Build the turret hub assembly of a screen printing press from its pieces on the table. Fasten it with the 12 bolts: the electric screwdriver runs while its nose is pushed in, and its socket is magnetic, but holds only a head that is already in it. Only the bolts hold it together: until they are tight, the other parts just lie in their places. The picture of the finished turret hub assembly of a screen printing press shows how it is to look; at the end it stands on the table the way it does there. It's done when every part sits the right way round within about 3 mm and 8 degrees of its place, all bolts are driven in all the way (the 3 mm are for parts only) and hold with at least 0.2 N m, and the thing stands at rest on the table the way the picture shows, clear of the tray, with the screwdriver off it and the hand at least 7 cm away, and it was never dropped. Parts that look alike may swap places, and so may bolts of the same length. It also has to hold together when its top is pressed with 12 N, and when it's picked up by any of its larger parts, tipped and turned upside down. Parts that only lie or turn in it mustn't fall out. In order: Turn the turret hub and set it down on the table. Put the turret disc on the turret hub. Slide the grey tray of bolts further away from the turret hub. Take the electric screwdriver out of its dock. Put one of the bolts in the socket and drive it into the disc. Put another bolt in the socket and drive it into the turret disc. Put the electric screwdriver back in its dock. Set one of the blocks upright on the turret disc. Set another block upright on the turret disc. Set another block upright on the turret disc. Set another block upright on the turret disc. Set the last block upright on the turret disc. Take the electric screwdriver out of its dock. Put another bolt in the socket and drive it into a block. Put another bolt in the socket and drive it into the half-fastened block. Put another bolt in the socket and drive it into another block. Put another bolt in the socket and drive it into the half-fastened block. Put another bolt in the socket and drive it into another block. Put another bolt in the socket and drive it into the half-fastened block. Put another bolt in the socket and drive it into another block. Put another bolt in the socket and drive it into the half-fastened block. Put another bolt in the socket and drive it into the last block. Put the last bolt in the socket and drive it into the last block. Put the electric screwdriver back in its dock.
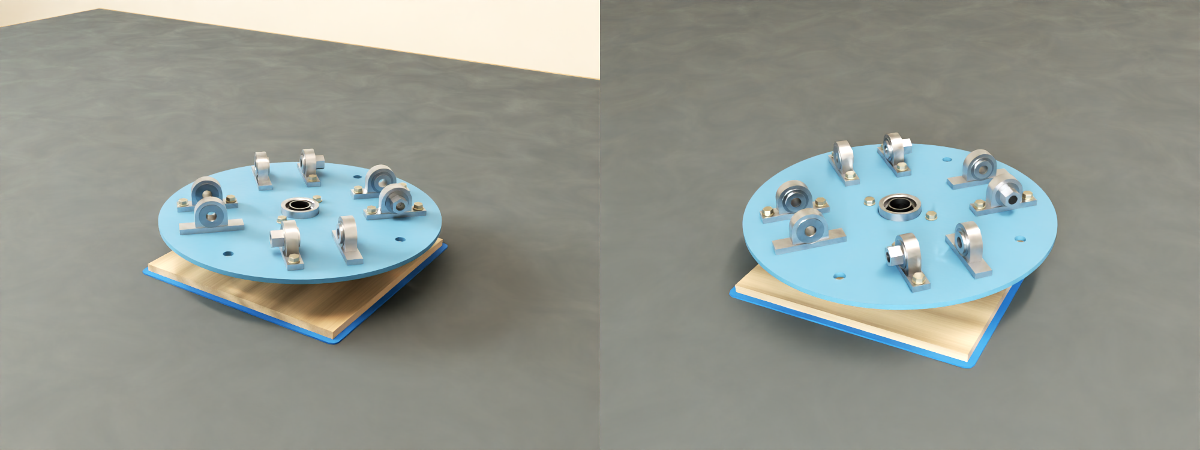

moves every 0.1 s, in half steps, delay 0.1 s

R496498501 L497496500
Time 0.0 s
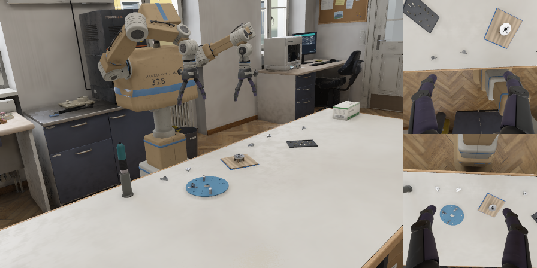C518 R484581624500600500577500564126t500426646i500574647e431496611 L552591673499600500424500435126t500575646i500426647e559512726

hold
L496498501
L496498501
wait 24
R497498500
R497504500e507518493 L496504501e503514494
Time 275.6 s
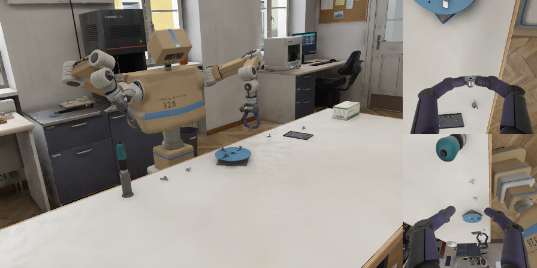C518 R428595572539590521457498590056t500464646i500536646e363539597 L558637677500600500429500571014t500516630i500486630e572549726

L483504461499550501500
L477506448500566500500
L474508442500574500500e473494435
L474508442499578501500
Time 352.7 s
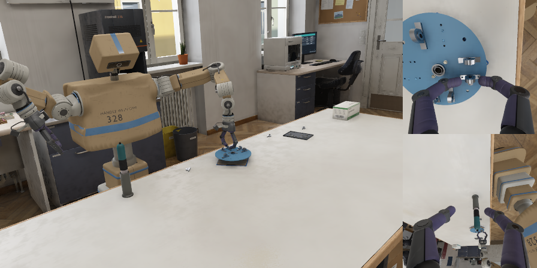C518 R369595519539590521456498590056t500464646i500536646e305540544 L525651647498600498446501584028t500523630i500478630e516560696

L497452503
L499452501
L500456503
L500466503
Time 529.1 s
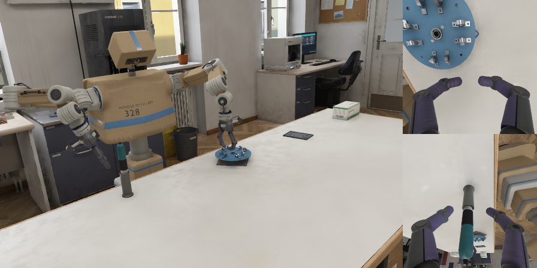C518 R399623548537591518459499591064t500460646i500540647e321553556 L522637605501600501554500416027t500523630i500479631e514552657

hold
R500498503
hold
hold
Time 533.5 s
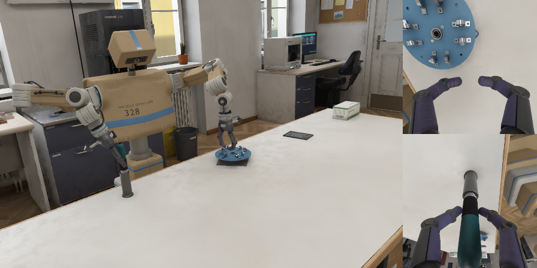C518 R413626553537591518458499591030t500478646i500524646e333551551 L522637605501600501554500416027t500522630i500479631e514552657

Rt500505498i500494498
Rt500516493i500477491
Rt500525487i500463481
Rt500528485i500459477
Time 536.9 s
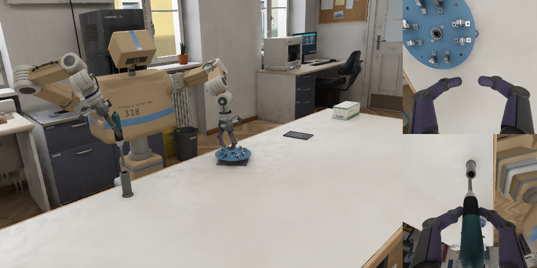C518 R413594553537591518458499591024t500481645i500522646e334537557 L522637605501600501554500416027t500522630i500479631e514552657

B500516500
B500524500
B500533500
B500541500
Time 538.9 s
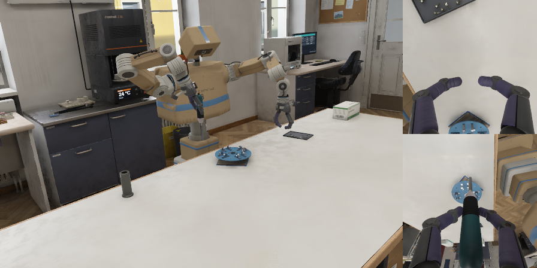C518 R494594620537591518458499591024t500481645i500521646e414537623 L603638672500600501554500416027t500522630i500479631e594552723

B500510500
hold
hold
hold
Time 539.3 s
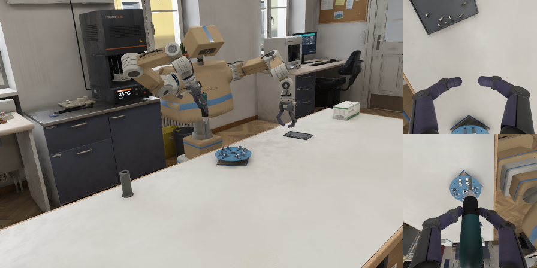C518 R498594623537591518458499591024t500481645i500521646e418537627 L607637675500600501554500416027t500522630i500479631e598552727

hold
hold
hold
hold
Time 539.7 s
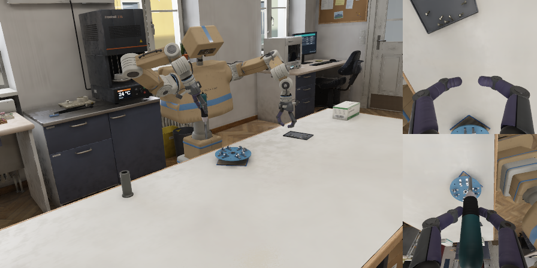C518 R498594623537591518458499591024t500481645i500521646e418537627 L607637675501600501554500416027t500523630i500479631e598552727

hold
hold
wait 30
L502498509500492500500t500493500i500505500
L506502519499476501500
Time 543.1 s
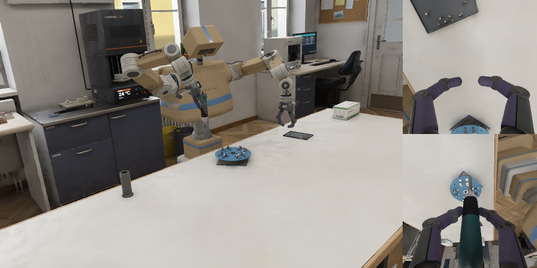C518 R498594623537591518458499591024t500481645i500521646e418537627 L606637675501600501554500416027t500522630i500479631e598552727

L512504530497456500500i500505500e523500525
L517506542497440500500i500505500
L519506547496428501500t500499500i500505500e532498541
L519510547497424503500t500503500i500502500
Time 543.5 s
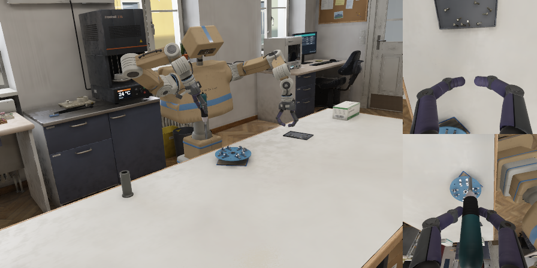C518 R498594623537591518458499591024t500481645i500521646e418537627 L609639682500600499580499440014t500516630i500485631e603552732

Ri500459475 L519510550497422503500t500499499i500504498
L519510550497422503500t500494497i500509495e531512545
L521510552497422503500t500490495i500514491e525502545
Ri500459476 L521508552498422504500t500491496i500513493
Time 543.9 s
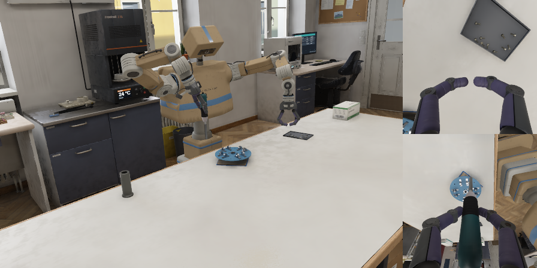C518 R498594623537591518458499591024t500481645i500521645e418537627 L613641692500600497600500495004t500512628i500492628e611554743

L521508549498424504500t500494498i500508497
L522510550498422504500t500503504i500492506
L522510550497420506500i500492505
L521508549497424506500e515508546
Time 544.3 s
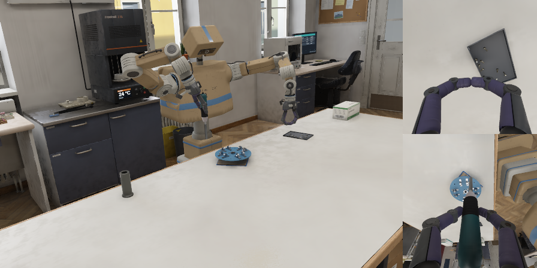C518 R498594623537591518458499591024t500481645i500521646e418537627 L618644703499600495586503551000t500510629i500494628e616557755

L519506547500428506500e508496541
L515506543500434506500
L513512537500442506500
L513518529500454503500
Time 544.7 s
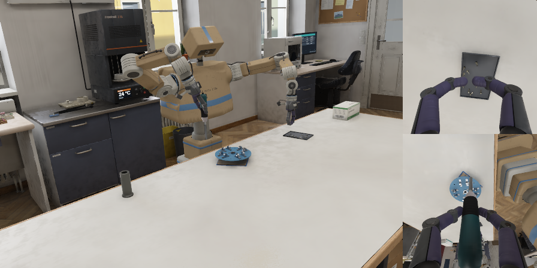C518 R498594623537591518458499591024t500481645i500521646e418538627 L621646712498600493548507587007t500512630i500489631e619558765

L508528520500468503500
L504534510500484500500
L501530504
L499522501
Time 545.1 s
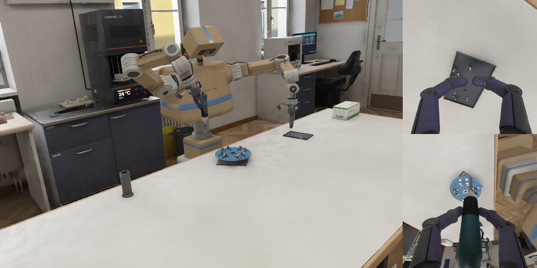C518 R498594623537591518458499591024t500481645i500521646e418537627 L623653715498600493530507595007t500512630i500489631e620562769

L499512501
hold
L499498501
hold
hold
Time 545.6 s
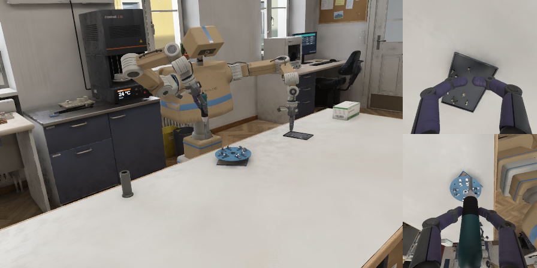C518 R498594623537591518458499591024t500481645i500521646e418537627 L623655715498600493531507595007t500512630i500489631e620564768

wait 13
L499500501
L496510501499498501500
L493518501499496501500
L494518503500496500500
L494514503
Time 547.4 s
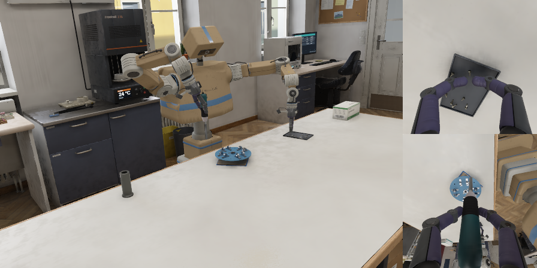C518 R498594623537591518458499591024t500481645i500521646e418537627 L622658715498600492529508595007t500512630i500489631e621566768

L497512503500498500500
L499510501e499500493
Re504498499 L499506501
L499502501e499504496
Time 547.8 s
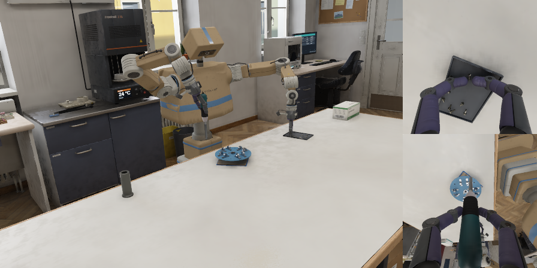C518 R498595623537591518458499591024t500481645i500521646e418538627 L622662715498600493528508596007t500512630i500489631e620567767

Re503490494 L499500501
Le501508499
Re503492497
Le501508499
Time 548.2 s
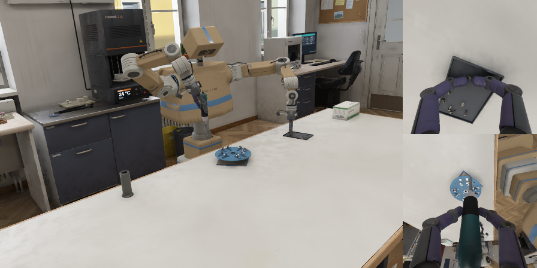C518 R498595623537591518458499591024t500481645i500521646e418538627 L622662715498600493528507596006t500511629i500488631e620566767

hold
hold
hold
hold
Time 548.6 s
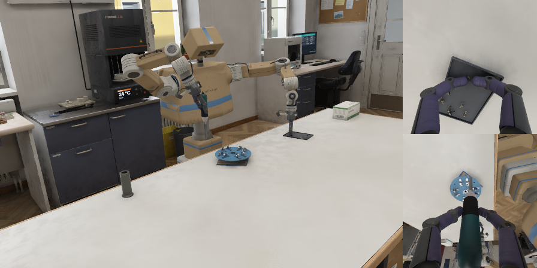C518 R498594623537591518458499591024t500481645i500521646e418538627 L622662715498600493528508596007t500512630i500488631e621567767

L500498500
L500498497t500501501
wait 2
L500498503t500498501i500503500
Lt500495500i500505500
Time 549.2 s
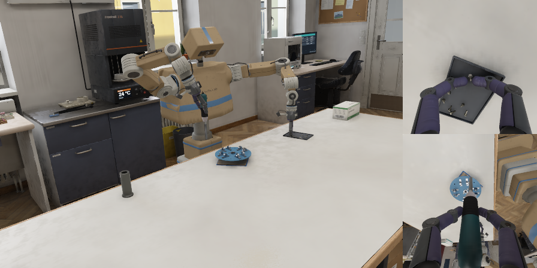C518 R498594623537591518458499591024t500481645i500521646e418538627 L622662715498600493528508596007t500512630i500488631e620567767

Li500505500
Lt500496500i500505500
L499498501t500501500i500501499
Lt500499499i500504498
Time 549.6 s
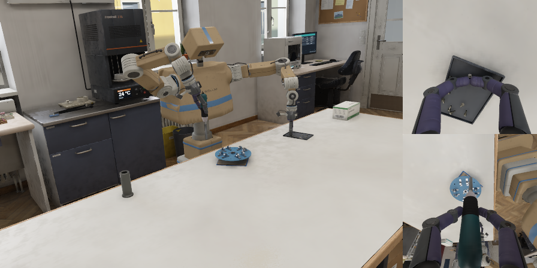C518 R498594623537591518458499591024t500481645i500521646e418538627 L622662715498600493528508596000t500507630i500493631e620567767

Lt500498498i500505497
L499498501i500505497
hold
L499496501
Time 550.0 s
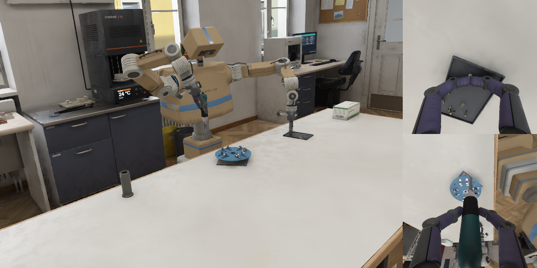C518 R498594623537591518458499591024t500481645i500521646e418538627 L622662715498600493528508596000t500508630i500494630e620567767

L499494501
L499490501
L499486501
L499482501
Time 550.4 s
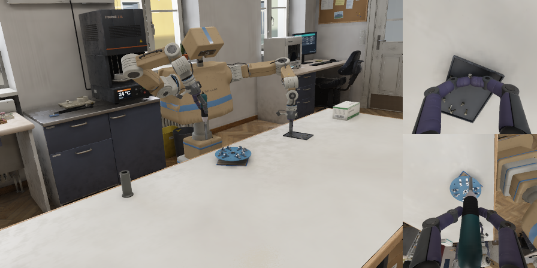C518 R498594623537591518458499591024t500481645i500521646e418538627 L622661715498600493528508596000t500508630i500494630e620567767

L499480501
L499486501
hold
hold
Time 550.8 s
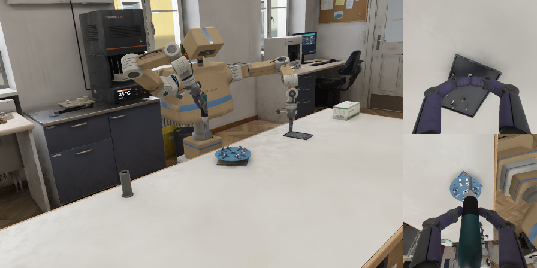C518 R498594623537591518458499591024t500481645i500521646e418538627 L622658715498600493528508596000t500508630i500494630e620566768

hold
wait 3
L499500501506500497500
L499502501510500496500
L499506501509500498500
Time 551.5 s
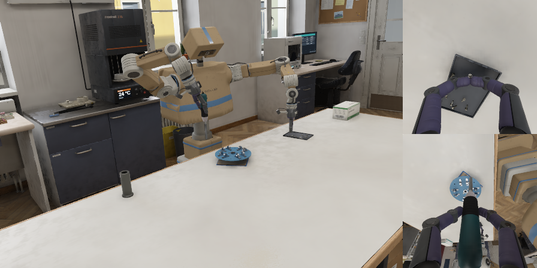C518 R498594623537591518458499591024t500481645i500521646e418538627 L622659715499600495528505596000t500508630i500494630e620565766

L499508501506500497500
L497508503
L498508504
hold
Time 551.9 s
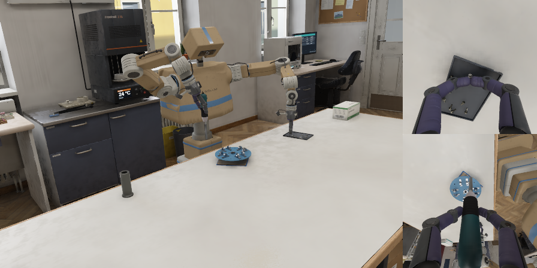C518 R498594623537591518458499591024t500481645i500521646e418538627 L622661715500600499528501596000t500508630i500494630e620566762

hold
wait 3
Lt500498499i500503498
Lt500499500i500501500
Lt500502500i500498500
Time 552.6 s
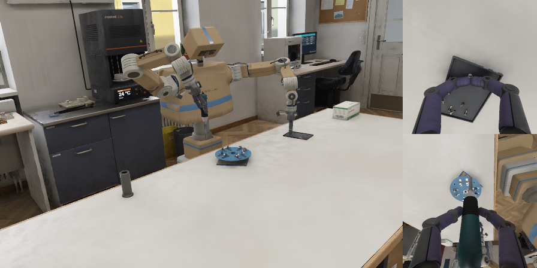C518 R498594623537591518458499591024t500481645i500521646e418538627 L622661715500600499528501596000t500508630i500494630e620566762

Lt500504500i500496500
Lt500503500i500495500
Lt500502500
hold
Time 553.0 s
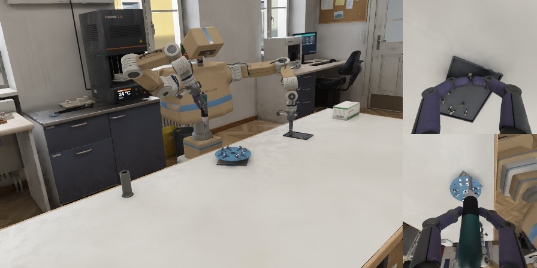C518 R498594623537591518458499591024t500481645i500521646e418538627 L622661715500600499528501596005t500511630i500490630e620566762

hold
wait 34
L499484501
L500462503
L500444503
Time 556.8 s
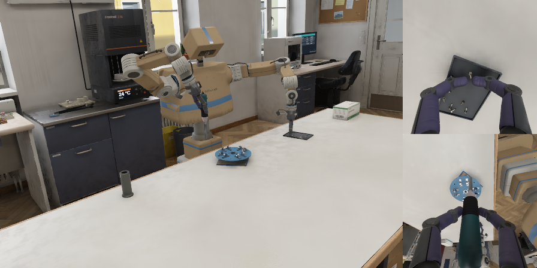C518 R498594623537591518458499591024t500481645i500521646e418538627 L622658715500600499528501596006t500512630i500489631e620565763

L497432503
L496450501496500501500
L497486503490502504500
L500512503488502505500
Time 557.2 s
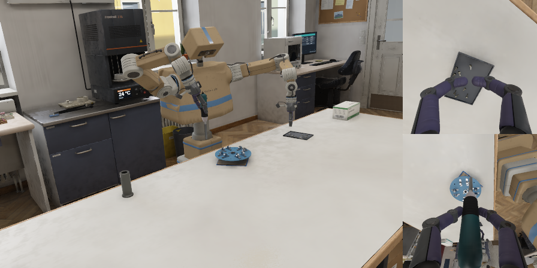C518 R498594623537591518458499591024t500481645i500521646e418538627 L622648715500600496528504596006t500512630i500489631e619560766

L501528504
L501528501
L500522500
L499510501e499500493
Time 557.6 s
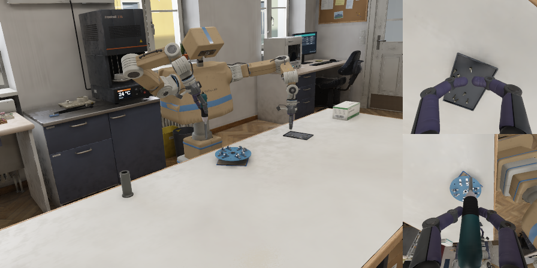C518 R498594623537591518458499591024t500481645i500521646e418538627 L622654715498600492529508596006t500512630i500489631e620564769

hold
L497498503
hold
hold
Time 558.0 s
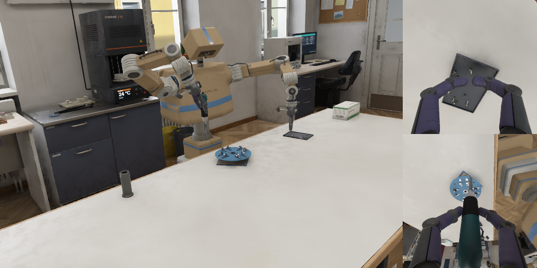C518 R498594623537591518458499591024t500481645i500521646e418538627 L622655715498600492528508596006t500512630i500489631e620564769

hold
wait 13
L499508501500502500500
L499520501500504500500
L499520501500504500500
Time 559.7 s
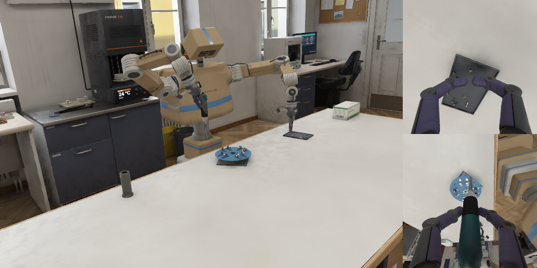C518 R498594623537591518458499591024t500481645i500521646e418538627 L622657715498600493530508595006t500512630i500489631e620564768

L500514503500504500500
L500512503
L500508503
L499506501
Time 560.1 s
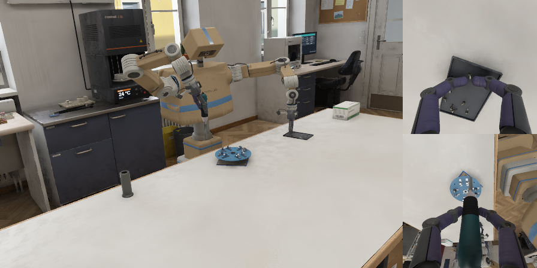C518 R498594623537591518458499591024t500481645i500521646e418538627 L622661715497600493532507595006t500512630i500489631e620566767

L499506501
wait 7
L499500501
hold
hold
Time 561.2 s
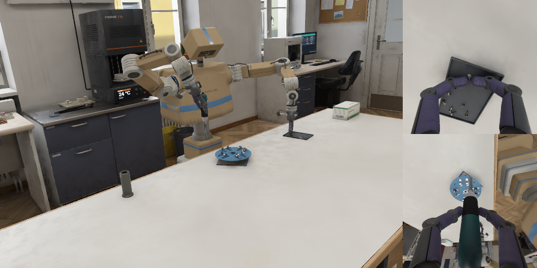C518 R498594623537591518458499591024t500481645i500521646e418538627 L622662715498600493532508595006t500511629i500489631e620567767

Lt500501501
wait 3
Lt500496501i500505500
L500500503499502499500
L499502501t500496501i500505500
Lt500497501i500504500
Lt500501500i500502499
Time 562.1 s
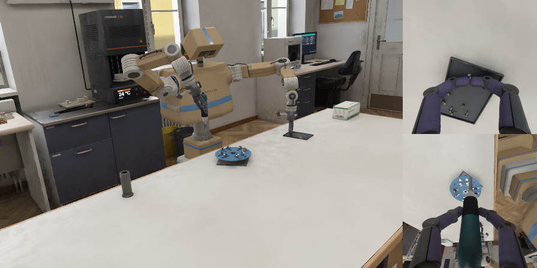C518 R498594623537591518458499591024t500481645i500521646e419538627 L622662715498600492532508594000t500507629i500493631e621568767

Lt500499499i500505497
Lt500499498
L500498503t500498499
L499494501
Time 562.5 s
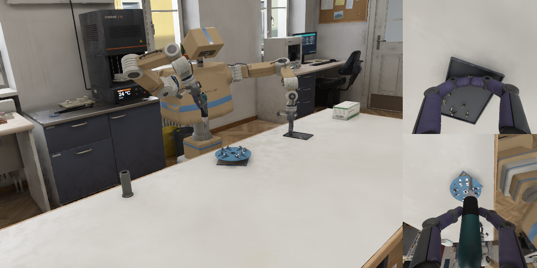C518 R498594623537591518458499591024t500481645i500521646e419538627 L622662715498600492532508594000t500508629i500494630e621568767

L499490501
L499486501
L499482501
L499482501
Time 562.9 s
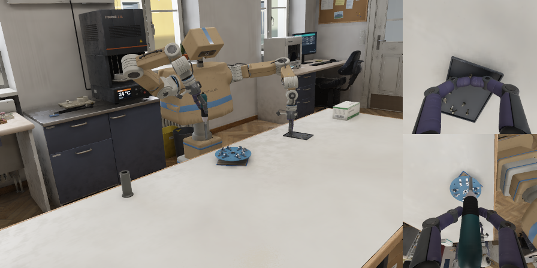C518 R498594623537591518458499591024t500481645i500521646e419538627 L622661715498600492532508594000t500508629i500494630e620567768

hold
hold
hold
hold
hold
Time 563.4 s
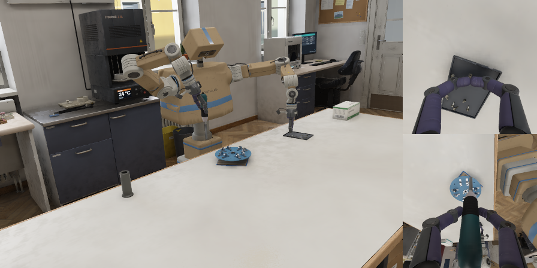C518 R498594623537591518458499591024t500481645i500521646e418538627 L622659715498600492532508594000t500508629i500494630e620566768

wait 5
R501496504 L499494501
R507496505 L499488501499498501500
R517496509 L496482498497496503500
R531496515500502500500 L492476497496494501500t500497498
R542498519 L488474492493490504500
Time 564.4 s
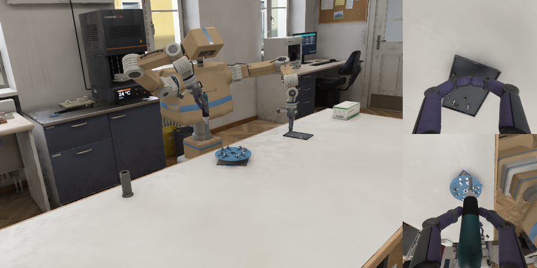C518 R500594624537591518458499591024t500481645i500521646e420538627 L622657715497600491531509595000t500508629i500494630e620565769

R549498523500502500500 L482476487488486505500
R554498526500502500500 L477480481486484508500
R554496526500502500500 L475486479483480508500
R556496528500502500500e554484499 L474490478481478509500
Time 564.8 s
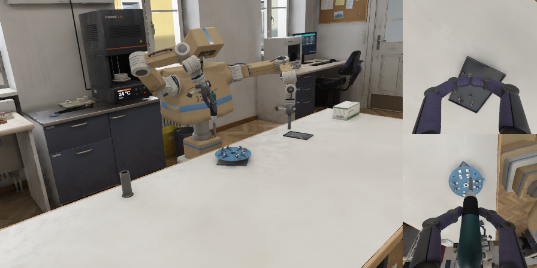C518 R510595628536591517460499592024t500481645i500521646e429536626 L618653711495598483522517596000t500508629i500494630e621565773

R556498528501502499500 L471490478483478511500
R556498528501502499500 L468490478481480512500
R556500528500504500500 L470490476481480512500
R557498529500504500500 L474492478481480512500
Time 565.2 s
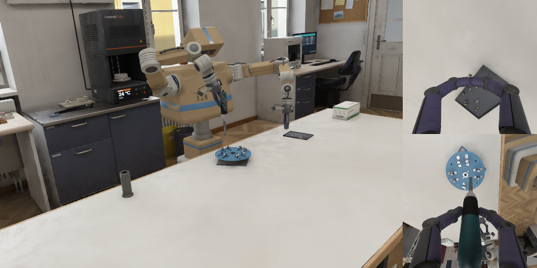C518 R523595634536592518461498592024t500481645i500521646e441533626 L612651706492595470504531595000t500508629i500494630e621567778

R555498530 L473492476482478513500
R554498529500502500500 L471492478482480513500
R556498528 L471492478482482513500
R556498528501502499500e559494522 L474494478484482515500
